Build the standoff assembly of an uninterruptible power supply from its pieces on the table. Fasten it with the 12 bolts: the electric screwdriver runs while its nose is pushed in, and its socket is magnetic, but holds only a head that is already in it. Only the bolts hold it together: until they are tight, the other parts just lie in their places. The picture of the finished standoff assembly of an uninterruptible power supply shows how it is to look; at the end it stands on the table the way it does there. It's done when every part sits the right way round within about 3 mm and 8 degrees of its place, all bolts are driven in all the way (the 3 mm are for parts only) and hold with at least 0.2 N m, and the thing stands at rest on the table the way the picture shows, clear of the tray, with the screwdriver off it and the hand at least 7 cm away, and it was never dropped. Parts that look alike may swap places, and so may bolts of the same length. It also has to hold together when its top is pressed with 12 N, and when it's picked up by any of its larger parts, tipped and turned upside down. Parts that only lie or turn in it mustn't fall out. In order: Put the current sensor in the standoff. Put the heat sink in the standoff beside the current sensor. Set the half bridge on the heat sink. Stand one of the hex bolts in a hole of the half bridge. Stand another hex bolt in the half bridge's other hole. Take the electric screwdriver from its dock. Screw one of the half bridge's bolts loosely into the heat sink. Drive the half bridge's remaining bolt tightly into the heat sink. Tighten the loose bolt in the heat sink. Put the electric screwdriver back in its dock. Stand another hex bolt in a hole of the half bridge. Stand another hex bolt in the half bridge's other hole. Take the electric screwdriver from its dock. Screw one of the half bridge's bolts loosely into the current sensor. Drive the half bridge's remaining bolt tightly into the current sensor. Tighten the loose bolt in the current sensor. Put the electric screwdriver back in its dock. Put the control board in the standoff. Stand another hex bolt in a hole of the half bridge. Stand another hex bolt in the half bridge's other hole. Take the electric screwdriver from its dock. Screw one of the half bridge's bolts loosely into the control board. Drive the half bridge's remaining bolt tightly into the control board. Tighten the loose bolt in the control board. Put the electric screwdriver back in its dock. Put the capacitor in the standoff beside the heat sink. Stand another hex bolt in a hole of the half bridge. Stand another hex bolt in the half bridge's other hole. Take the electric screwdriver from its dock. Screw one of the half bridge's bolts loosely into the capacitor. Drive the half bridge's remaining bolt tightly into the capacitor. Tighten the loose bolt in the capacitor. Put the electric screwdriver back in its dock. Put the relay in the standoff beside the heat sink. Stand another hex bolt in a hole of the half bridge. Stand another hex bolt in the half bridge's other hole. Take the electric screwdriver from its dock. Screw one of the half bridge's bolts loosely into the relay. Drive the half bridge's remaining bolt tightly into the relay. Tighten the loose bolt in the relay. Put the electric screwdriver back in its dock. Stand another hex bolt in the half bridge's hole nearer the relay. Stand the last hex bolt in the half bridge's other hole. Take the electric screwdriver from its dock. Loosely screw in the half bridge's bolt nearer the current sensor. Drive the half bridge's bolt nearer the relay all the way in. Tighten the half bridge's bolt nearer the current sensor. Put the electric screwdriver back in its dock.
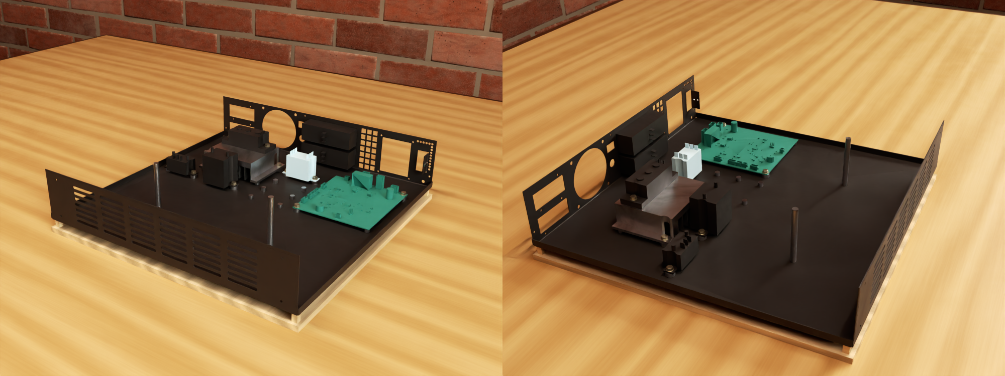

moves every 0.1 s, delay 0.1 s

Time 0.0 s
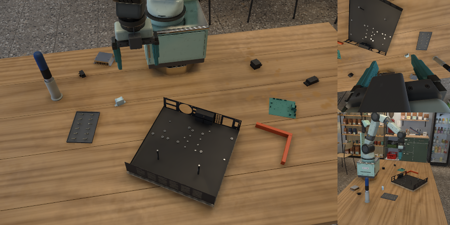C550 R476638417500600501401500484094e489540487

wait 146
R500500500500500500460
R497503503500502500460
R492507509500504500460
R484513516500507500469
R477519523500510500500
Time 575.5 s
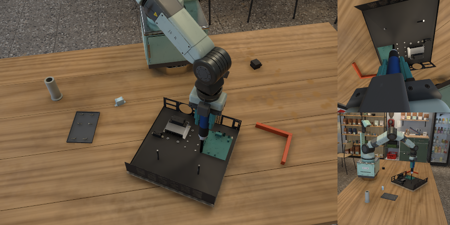C550 R525677392500600501408499539033e475578442

hold
hold
hold
hold
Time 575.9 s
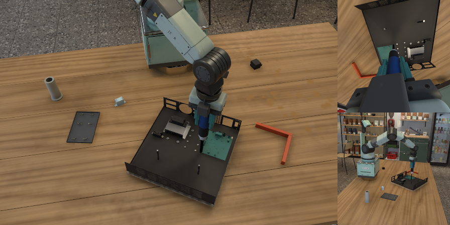C550 R525677392500600501408499539033e475578441

hold
hold
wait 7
R500502500
R500500500
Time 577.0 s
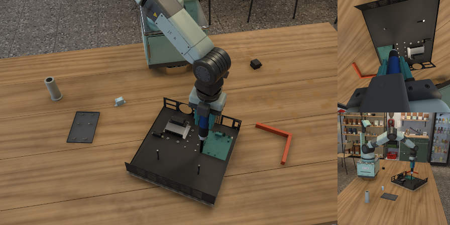C550 R525677392500600501408499539033e475578441

R500499500
R500498500
R500496500
R499494501
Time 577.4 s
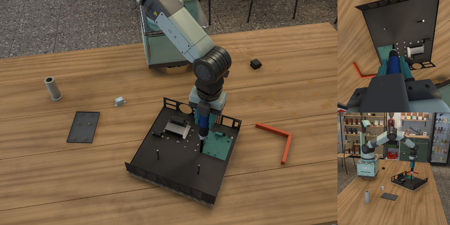C550 R525676392500600501408499539033e475578442

R497492501
R499490502
R504486502
R515485505
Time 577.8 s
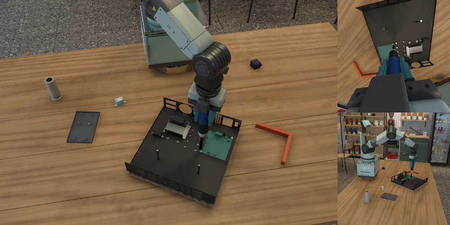C550 R525673392500600501408499540033e475576443

R530487511e514494501
R540491515
R543495517
R543497517
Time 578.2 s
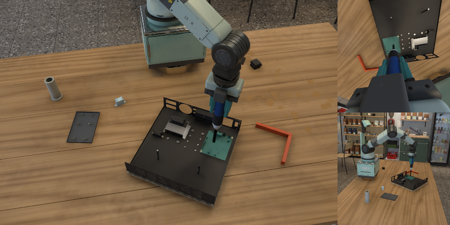C550 R539668397499600501408499539033e481573444

R541499515e524502496
R531502511
R518508507
R509508503
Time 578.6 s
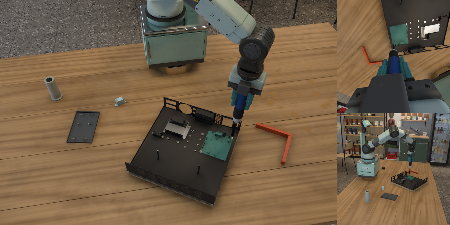C550 R554669403499600501408499540033e492574442

R503504501
hold
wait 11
R499500501
R499502501
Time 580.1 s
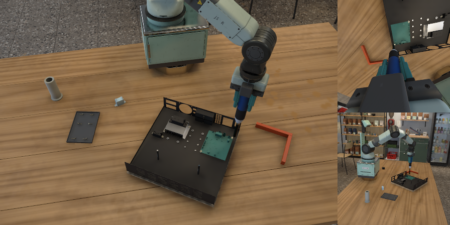C550 R555671404500600501408499539033e494575441

R499503501
R499502502
R498502502
R498502501
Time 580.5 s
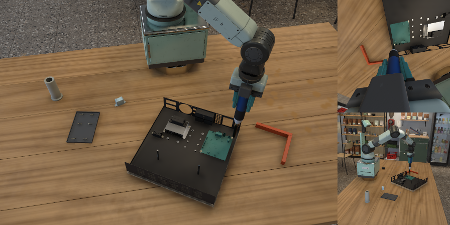C550 R555673404500600501408499539033e494575441

R499502501
R499502501
hold
R500501500
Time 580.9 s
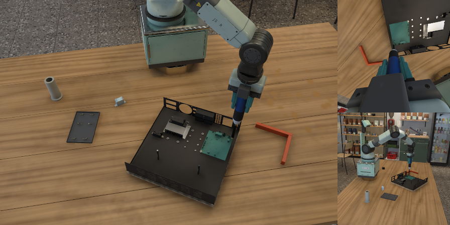C550 R554674405500600501408499539033e493575441

hold
R499500501
R499500501
R499501500
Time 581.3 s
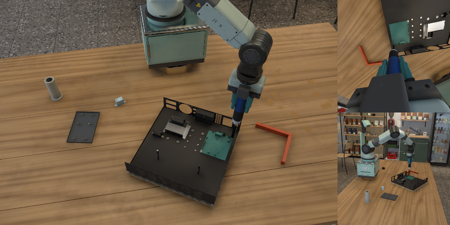C550 R554675405500600501408499539033e493575441

R500501500
R500501500
R499500500
R498500500
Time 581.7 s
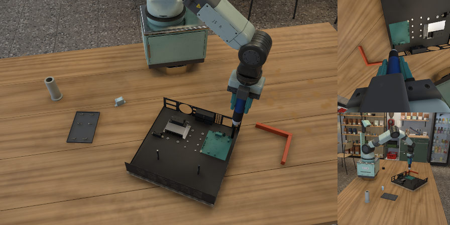C550 R554676405500600501408499540033e493576441

R498499499
R499499498
R501499498
R502498499
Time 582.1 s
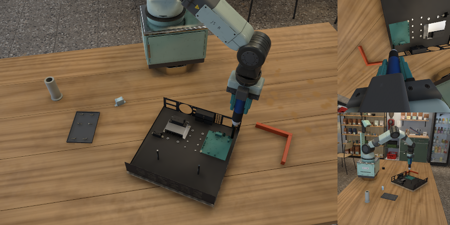C550 R554676405500600502408500539033e493576441

R502499500
R502499501
R501499502
R500499502
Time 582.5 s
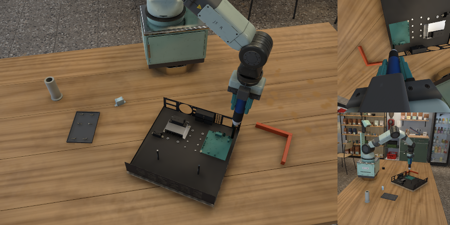C550 R554676405499600501408499540033e494576441

R499499501
R498499501
R499499500
R501499499
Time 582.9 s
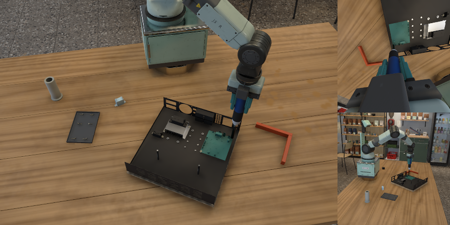C550 R554676405500600500408500539033e493575441

R501500499
R500501499
R500503500
R500505500
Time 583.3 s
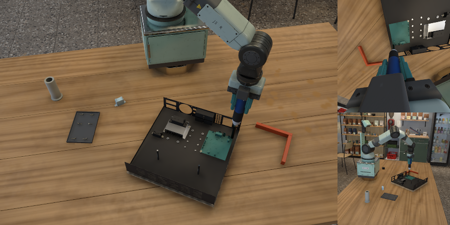C550 R554676405500600501408499539033e494576441

R500505500
hold
hold
hold
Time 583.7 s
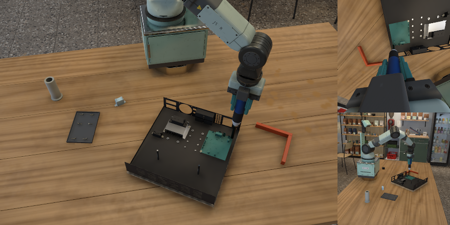C550 R554676405499600501408499539033e494576440

hold
hold
R500504500
hold
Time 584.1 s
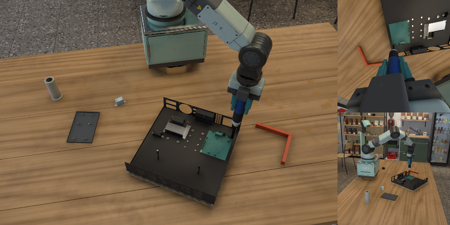C550 R554676405499600501408499539033e494576440

hold
hold
hold
hold
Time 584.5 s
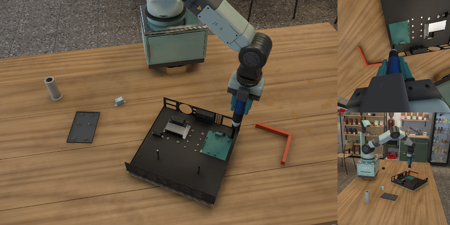C550 R554677405499600501408499539033e494576440

hold
hold
R499504500
hold
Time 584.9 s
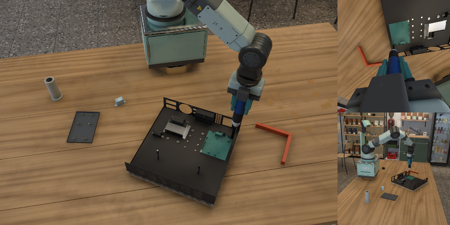C550 R554677405499600501408499539033e494576440

hold
R500503500
hold
hold
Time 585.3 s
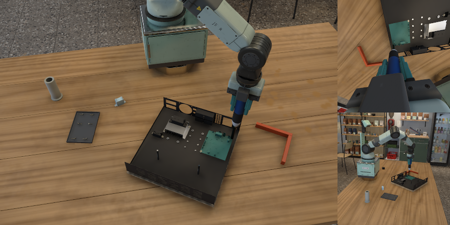C550 R554677405500600501408499539033e494576440

hold
R500503500
hold
hold
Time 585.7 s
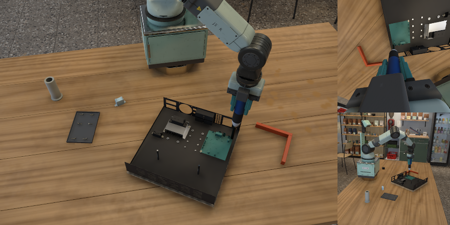C550 R554677405500600501408499539033e494577440

hold
hold
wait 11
R500502500
R500500500
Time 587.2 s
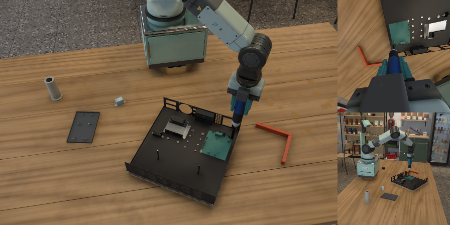C550 R554677405499600501408499539033e494576440

R500498500e497501500
R500497500
R500496500
R501494500
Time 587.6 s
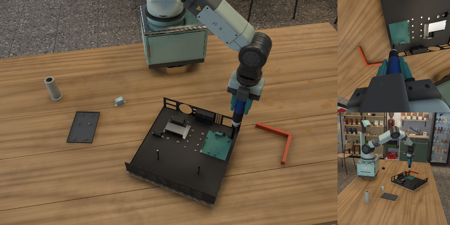C550 R554676405500600501408499539033e493577440

R502492499
R501489499500501500500
R497484500500502500500
R485481504500506500500
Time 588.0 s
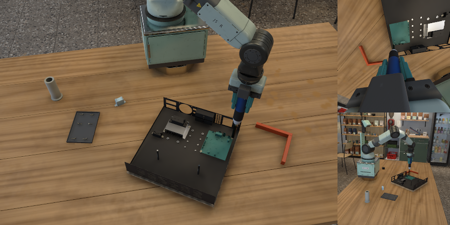C550 R554674405500600501408499540033e493575441

R469481510500512500500
R458483514500517500500e472474524
R455486515500518500500
R453487516500519500500
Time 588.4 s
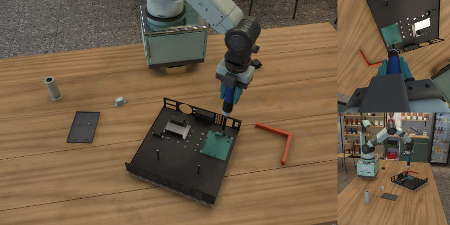C550 R543666409500600500416500555033e485566449

R453487516500519500500
R452488516500520501500e479478532
R452488516500520501500
R452489515500519500500
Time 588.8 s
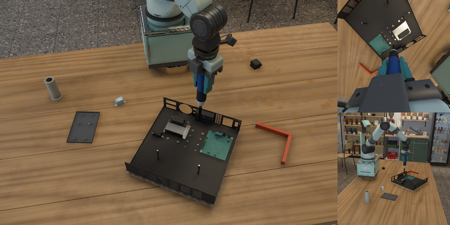C550 R522661416500600500436500577033e475555463

R451490515501519500500
R451490516501519500500e489485533
R451490517500520501500
R452491516500520501500
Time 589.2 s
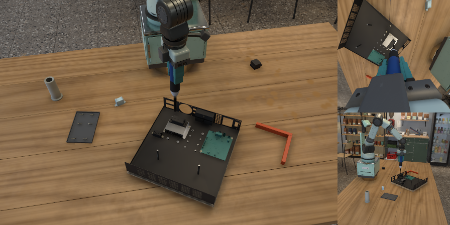C550 R503657422500600501458500591033e469547478

R453491515500519500500e496490528
R452491516500519500500
R452492517500519501500
R452492516500519501500
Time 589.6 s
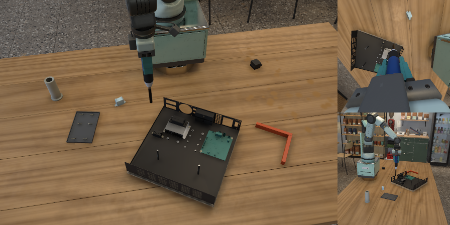C550 R482653429501600500487500599033e468542492

R451492516500519500500
R450492516500520500500e495498516
R452492516501520500500
R452492516501519500500
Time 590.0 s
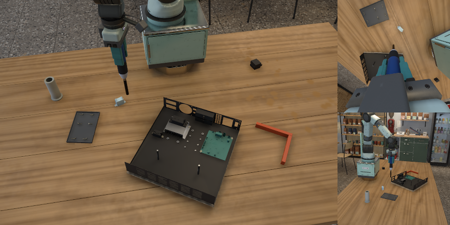C550 R457650437500600500521500598033e467540500

R451493516500519501500
R452494516500519501500
R450493516500520501500e486504508
R451493516500519500500
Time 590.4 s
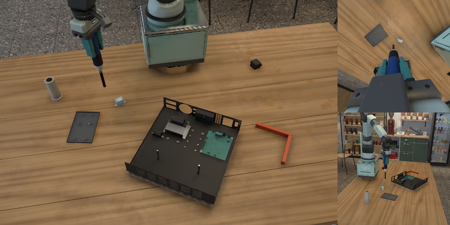C550 R439647443500600500545499589033e464541504

R451494516500519500500
R452495515500520500500
R451496516500520501500
R451496516500519501500
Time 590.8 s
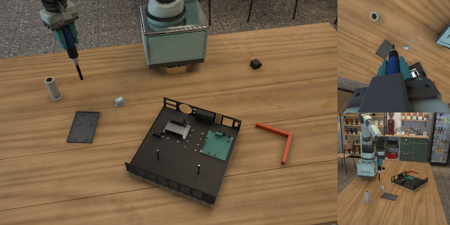C550 R417645450501600500570499572033e456543507

R452497516500519500500e477512504
R454498515500519500500
R455498515500518501500
R462502512500515501500
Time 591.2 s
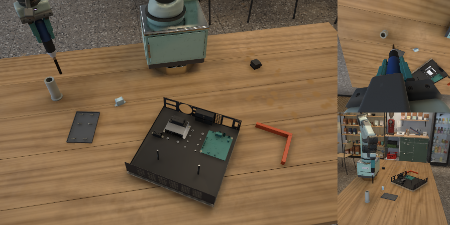C550 R393643458501600500589499545033e447549508

R472510509500511500500
R483516505500507500500
R491519503500504500500e487510501
R495520502500502501500
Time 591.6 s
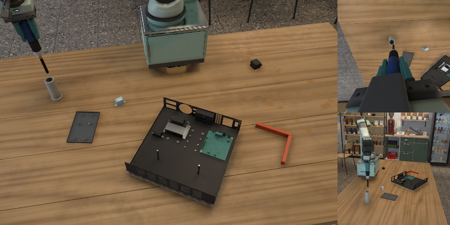C550 R380648463501600500596499528033e439554507

R497521501
R499519500500501500500
R500521501
R500521501
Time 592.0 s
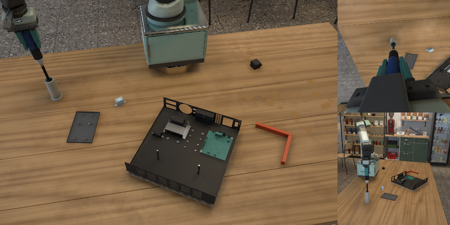C550 R379656463500600500597500526033e435558506

R501521500
R500521500
R500521500e490510500
R501520500
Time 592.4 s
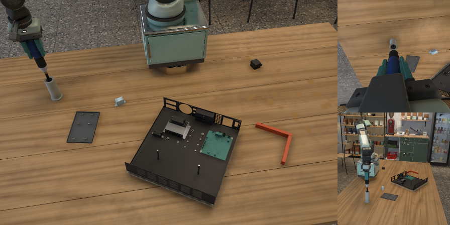C550 R379667463500600500597500525033e431561504

R501520500
R500517500
R500514500
R500510500
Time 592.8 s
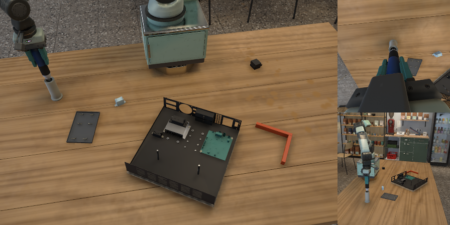C550 R379676463500600500597500525033e427565504

R500509500
R500506501
R500502500
hold
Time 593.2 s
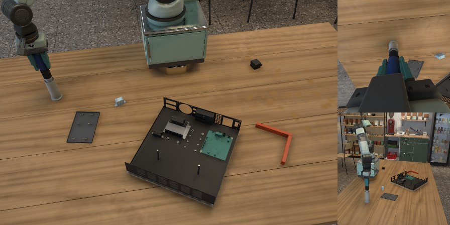C550 R379680464500600501597500525033e426567502

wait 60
R500500499499500500525
hold
hold
hold
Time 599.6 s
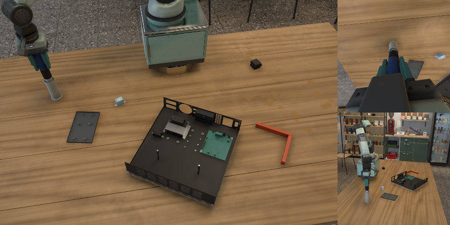C550 R379680464500600501597500525033e425567502

hold
hold
R500499501
R500495500
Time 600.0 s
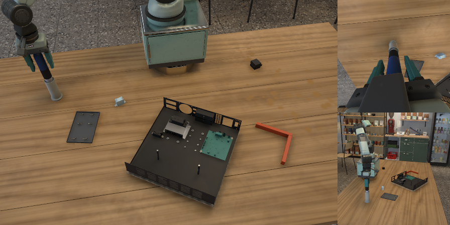C550 R379680463500600500597500525058e425567503

R500488500
R500479500
R500470500
R500458500e515482509
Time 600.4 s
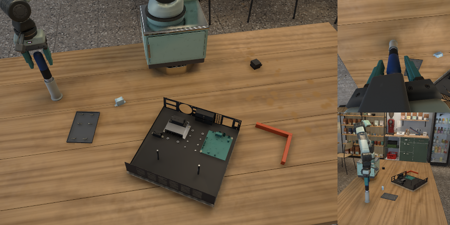C550 R379675463500600500597500525058e428565503

R504455494499498500500
R513464480495493501500
R522479465492489501492
R527495459491488502500e508494499
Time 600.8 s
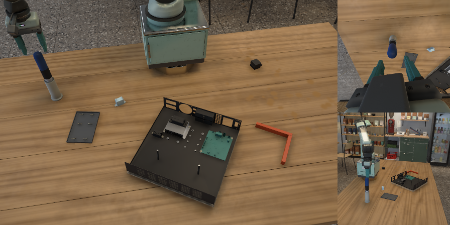C550 R381657459499600496595502530058e436557506

R529504455490487503500
R529506455489486504500
R530506455489486504500
R531506457489486505500
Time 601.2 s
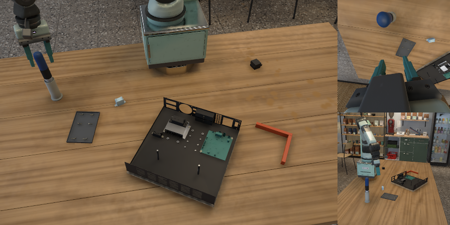C550 R394657440497598481587511547050e438555504

R534507458490486505500e500501492
R536507460490486505500
R538508462491486506500
R541508466492486507500
